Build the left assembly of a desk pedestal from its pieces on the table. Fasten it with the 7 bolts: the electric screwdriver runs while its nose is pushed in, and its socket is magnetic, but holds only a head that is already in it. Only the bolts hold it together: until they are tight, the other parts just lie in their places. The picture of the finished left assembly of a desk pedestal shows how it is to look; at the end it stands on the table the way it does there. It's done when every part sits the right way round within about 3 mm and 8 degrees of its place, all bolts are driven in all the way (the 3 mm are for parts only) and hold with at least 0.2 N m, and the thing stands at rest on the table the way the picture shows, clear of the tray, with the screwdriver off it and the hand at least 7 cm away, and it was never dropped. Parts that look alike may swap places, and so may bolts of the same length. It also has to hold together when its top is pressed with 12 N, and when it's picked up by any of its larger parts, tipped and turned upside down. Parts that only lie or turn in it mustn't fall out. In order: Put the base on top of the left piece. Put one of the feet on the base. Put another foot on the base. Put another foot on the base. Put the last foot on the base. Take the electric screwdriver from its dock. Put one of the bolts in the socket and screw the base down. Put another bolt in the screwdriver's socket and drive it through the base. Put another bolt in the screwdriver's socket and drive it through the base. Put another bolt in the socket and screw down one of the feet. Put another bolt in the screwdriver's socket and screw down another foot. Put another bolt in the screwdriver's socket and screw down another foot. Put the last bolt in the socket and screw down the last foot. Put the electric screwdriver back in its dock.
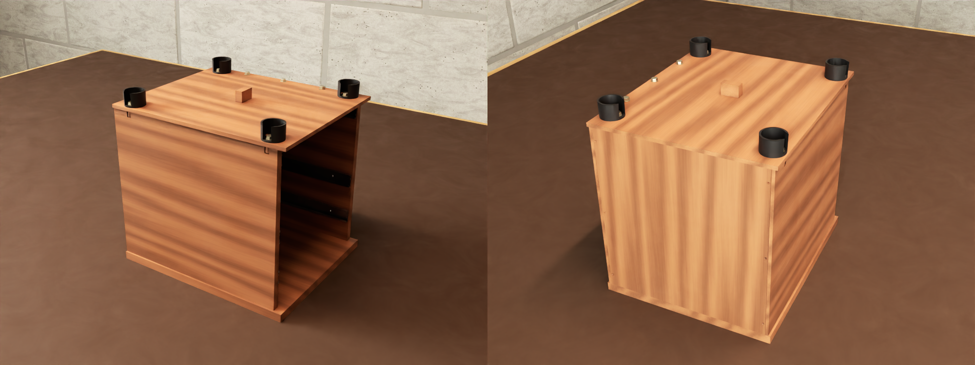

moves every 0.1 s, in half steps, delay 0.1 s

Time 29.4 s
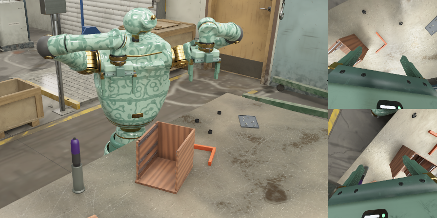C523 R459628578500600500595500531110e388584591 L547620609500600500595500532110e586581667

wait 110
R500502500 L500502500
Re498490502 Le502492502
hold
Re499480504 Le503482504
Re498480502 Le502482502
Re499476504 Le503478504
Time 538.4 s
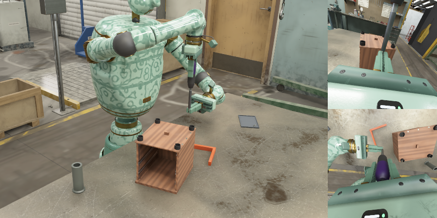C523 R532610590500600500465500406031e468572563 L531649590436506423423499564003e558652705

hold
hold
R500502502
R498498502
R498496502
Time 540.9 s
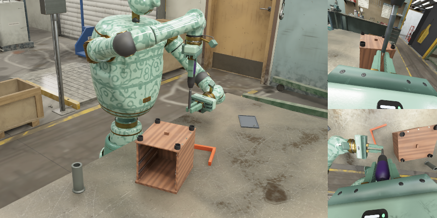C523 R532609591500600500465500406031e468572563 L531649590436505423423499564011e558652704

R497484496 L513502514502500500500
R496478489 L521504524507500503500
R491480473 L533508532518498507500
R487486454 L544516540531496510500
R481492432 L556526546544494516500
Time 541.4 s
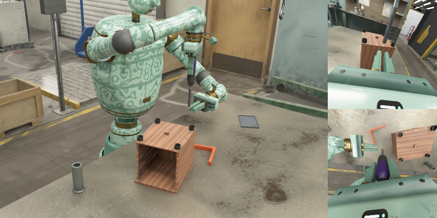C523 R531606588500600500465500406031e466570563 L536650595437508423423493563008e561651709

R475500413 L565534551557490520500
R471506402e457510478 L568538554563486522500
R470506400 L568536554563482520500e541444535
R472506399 L570534556563478520500
R472504399 L574530557563474518500
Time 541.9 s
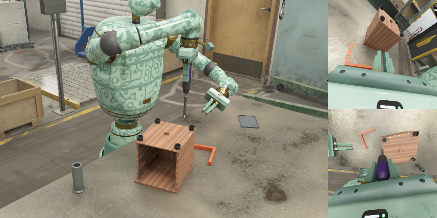C523 R525607565500600500465500406031e456571558 L552659608441535428422452541008e572640720

R472514399 L571540560563470518500
R477510394 L572536555560466517500
R477506403 L570538556558464515500
R475504415 L568536558557462511500
R481504432 L571534560557458509500
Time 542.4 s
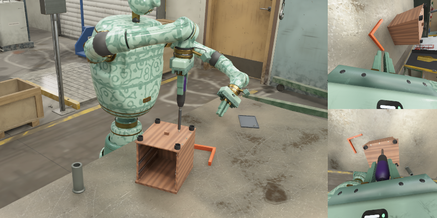C523 R518609538500600501465501406031e450571556 L572669623451563440429431485008e578627726

R489504453 L572532557554454508500
R495500474 L572534557552452506500
R498498490 L572534557549450503500
L573532559547448499500
L577532558544446498500
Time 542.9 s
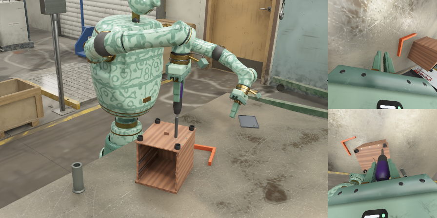C523 R515611526500600500465500406031e451571556 L591678638467585459453448429008e581619727

L577532558542446496500
L577532558541444492500
R498496502 L575530559539442488500
L570530558534442485500
L564532555530448484500
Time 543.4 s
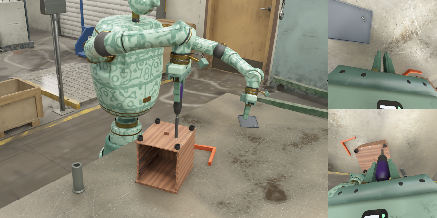C523 R516611527500600500465500406031e451571556 L612687654486598483497482402008e582615724

L549532543524460487500
L532528530517472491500
L515520515509484494500
L505512507
L500504502500498498500
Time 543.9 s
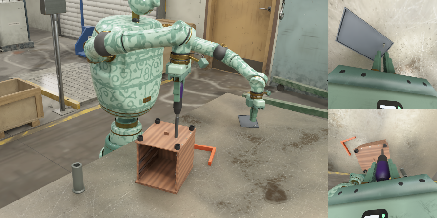C523 R516611527500600500465500406031e451571556 L623694664499600499530500405008e582617720

hold
hold
hold
hold
hold
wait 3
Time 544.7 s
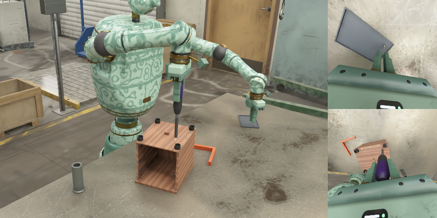C523 R516611527500600500465500406031e451571556 L624695665499600499531499405008e582617720

hold
hold
hold
hold
hold
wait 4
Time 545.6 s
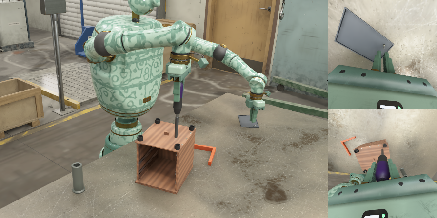C523 R516611527500600500465500406031e451571556 L624695665499600499531499405008e582617720

hold
hold
hold
hold
hold
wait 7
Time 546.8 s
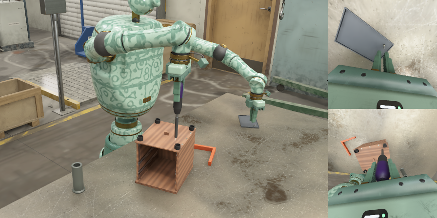C523 R516611527500600500465500406031e451571556 L624695665499600499531499405008e582617720

hold
hold
hold
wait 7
R500498498
R501498494
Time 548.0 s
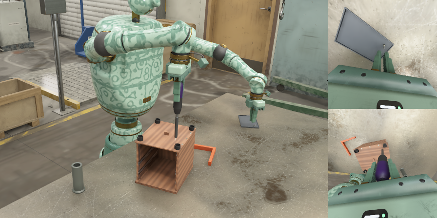C523 R516611527500600500465500406031e451571556 L624695665499600499531499405008e582617720

R502500491
R502500489
R502500489
R502500489
R502500491
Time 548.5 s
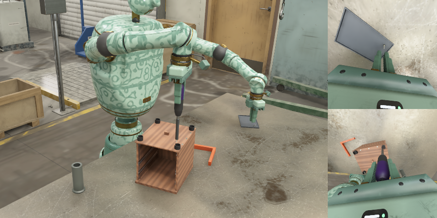C523 R516611524500600500465500406031e454572557 L624695665499600499531499405008e582617720

R501500494
R499502496
R500506498
R500508500
R498506500
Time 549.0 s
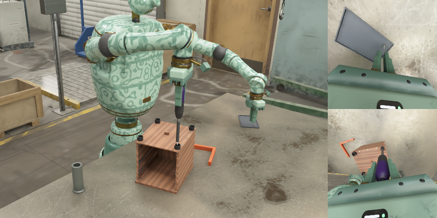C523 R517613522500600500465500406031e455572557 L624695665499600499531499405008e582617720

R498506500
R498506500
R500506500
R498504502
R496502503
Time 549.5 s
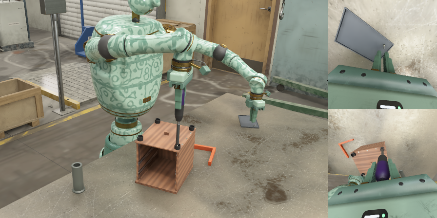C523 R517615522500600500465500406031e455574556 L624695665499600499531499405008e582617720

R493500503
R494500503
hold
R498498502
R498498500
R498498500
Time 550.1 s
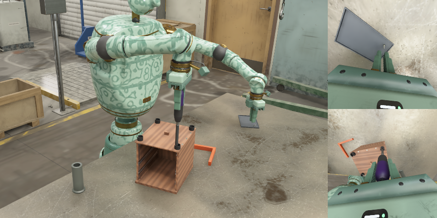C523 R516616522500600500465500406031e453574556 L624695665499600499531499405008e582617720

R500498502
R499498504
hold
R496498501
R500498498
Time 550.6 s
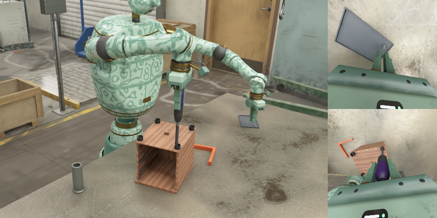C523 R516616523500600500465500406031e453574556 L624695665499600499531499405008e582617720

R500498502
hold
R496498503
R496498499
R500498498
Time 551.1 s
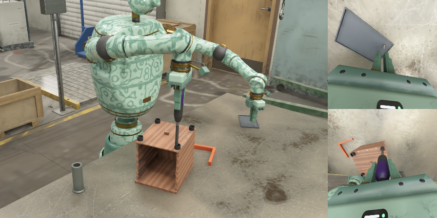C523 R516616523500600500465500406031e453574556 L624695665499600499531499405008e582617720

R502498502
R501496504
R497496505
R496498501
hold
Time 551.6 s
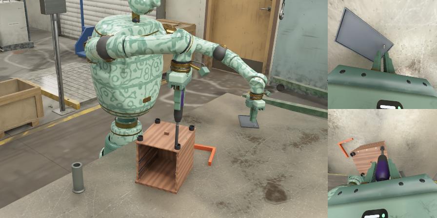C523 R516616523500600500465500406031e453574556 L624695665499600499531499405008e582617720

R502500500
R503498504
R498498502
R496498501
R496500501
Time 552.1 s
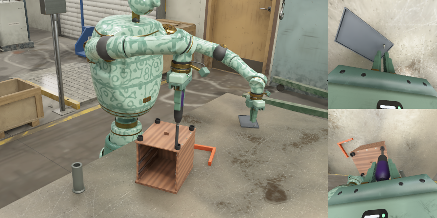C523 R516617523499600500465500406031e453574556 L624695665499600499531499405008e582617720

R498502500
R500502502
R500502502
R498504502
R498504500
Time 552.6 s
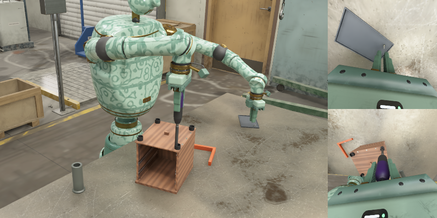C523 R516618522500600500465500406031e453575555 L624695665499600499531499405008e582617720

R500506500
R500508500
R500510502
R500496500
hold
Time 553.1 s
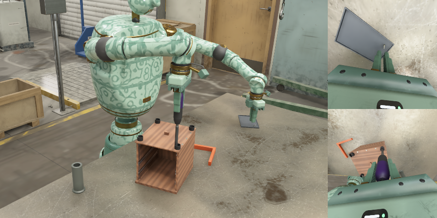C523 R516618523500600499465499406031e453575555 L624695665499600499531499405008e582617720

hold
hold
hold
hold
hold
R498502502
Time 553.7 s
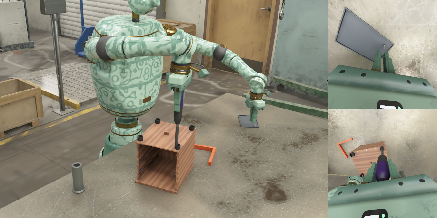C523 R516618522500600500465500406031e453575555 L624695665499600499531499405008e582617720

R498504502
R500506500
R500506500
R500506500
hold
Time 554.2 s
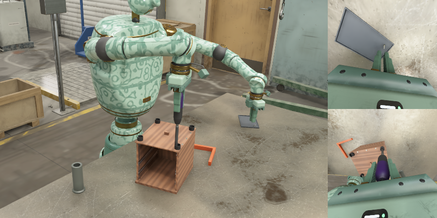C523 R516618523500600499465499406031e453575555 L624695665499600499531499405008e582617720

R500506500
hold
R500508500
hold
hold
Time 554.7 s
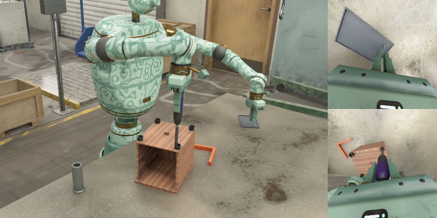C523 R516619523500600499465499406031e453576555 L624695665499600499531499405008e582617720

hold
R500506500
R500508500
hold
hold
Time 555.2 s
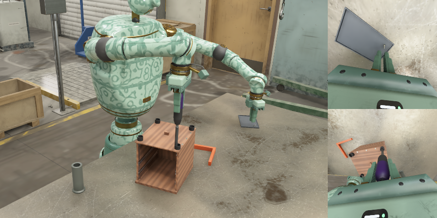C523 R516619523500600499465499406031e453576555 L623695665499600499531499405008e582617720

hold
hold
R500508500
hold
hold
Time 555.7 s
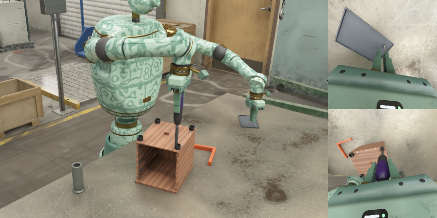C523 R516619523500600499465499406031e453576555 L624695665499600499531499405008e582617720

hold
hold
hold
R500508500
hold
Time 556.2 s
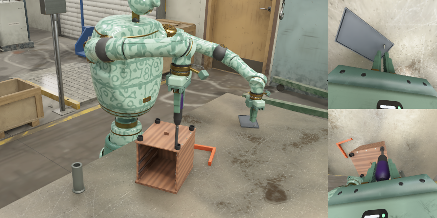C523 R516619523500600499465499406031e453576555 L624695665499600499531499405008e582617720

hold
hold
hold
hold
R500508500
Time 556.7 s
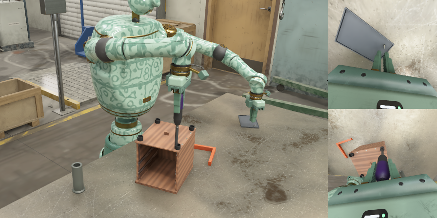C523 R516619523500600499465499406031e453576555 L624695665499600499531499405008e582617720

hold
hold
hold
hold
R500508500
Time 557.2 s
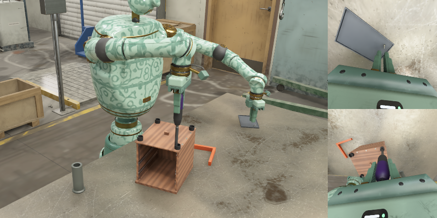C523 R516619523500600499465499406031e453576555 L624695665499600499531499405008e582617720

hold
hold
hold
R500508500
hold
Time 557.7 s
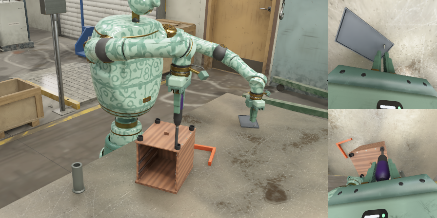C523 R516620523500600499465499406031e453576555 L624695665499600499531499405008e582617720

hold
R500508500
hold
hold
R500508500
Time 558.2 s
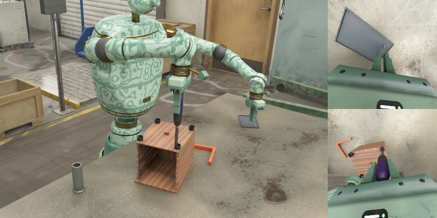C523 R516620523500600499466499406031e453576555 L623695665499600499531499405008e582617720

hold
hold
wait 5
Re499478506
hold
hold
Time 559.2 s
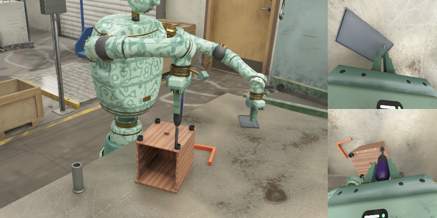C523 R516619523500600500465500406031e452574555 L624694664499600499531499405008e581617719

hold
hold
hold
hold
hold
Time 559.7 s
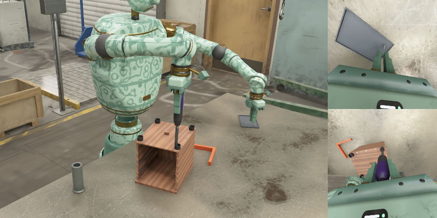C523 R516620523500600499465499406031e453573556 L624695665499600499531499405008e581616719

hold
hold
hold
hold
hold
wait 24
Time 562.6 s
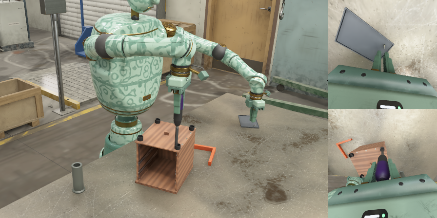C523 R516620523500600499465499406031e452573556 L624695665499600499531499405008e581616719

hold
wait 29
L500500500500500500505
R498506500 L500500500500496500500
R498504500 L500500500500490500500
R498500500 L502498498500480500500
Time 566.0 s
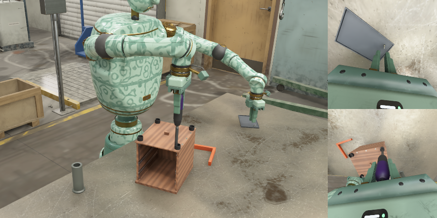C523 R516620523500600499465499406031e452573556 L624695665499600499532499405013e581616719

R500498500 L502498498500466500500
R500496502 L504496499500454500500
R498496502 L506496499500444500500
R498494500 L506494499500438500500
R498490500 L504494499500434500500
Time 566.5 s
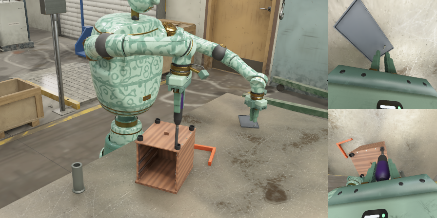C523 R516619523500600499466499406031e452572556 L625695664499600499561499421013e580617718

R500486502 L504494499500436500500
R498484502 L506496499500436500505
R499478504 L506496499500436500500
R499468506 L504496499500436500500
R503462524 L504496499500436500500
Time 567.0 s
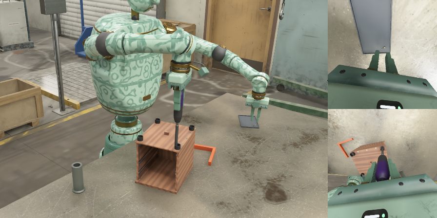C523 R516616523500600500465500406031e453571557 L626693664500600499595500470018e580617716

R507464546 L506496501500436500500
R511470567 L506496501500438500500
R515478587 L504498499500438500500
R517482601 L504502499500448500503
R521482608 L504506499500460500500
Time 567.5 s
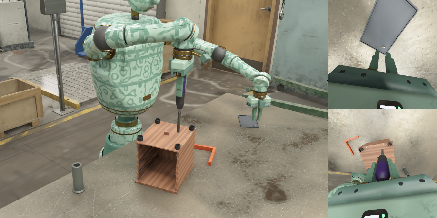C523 R519608536500600499465499406031e451566557 L627693663500600499596501528018e580618715

R522484612 L502510500500474500497
R519486610 L500512500500486500500
R520486612
R521486610 L498502500
R520488602
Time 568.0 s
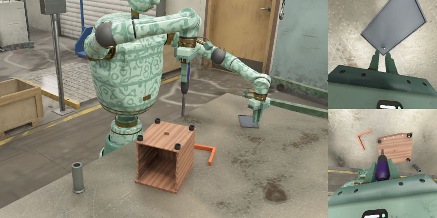C523 R524605564500600499465499406031e453563559 L628695663500600499588501548018e579620713

R518488592
R512490571
R507494548
R503498526
hold
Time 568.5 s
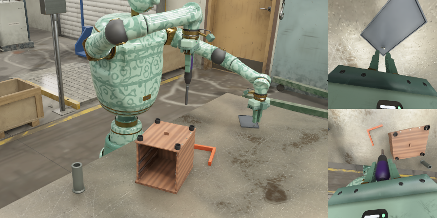C523 R528603585500600499465499406031e461562563 L628695663500600499588501548018e579620713

hold
hold
hold
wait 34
L500498500500504500500
L498498502500512498503
